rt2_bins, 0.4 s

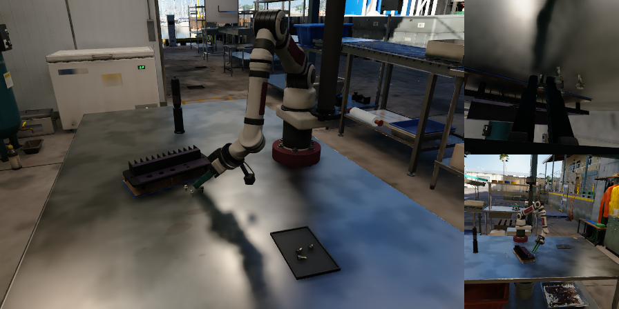R 376 114 18, 50 -52 -69, 71 71 -2, 11. Camera 518 965 480, -25 -88 -40, -96 29 -2

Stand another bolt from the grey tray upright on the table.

0 128 128 129 128 128 128 172
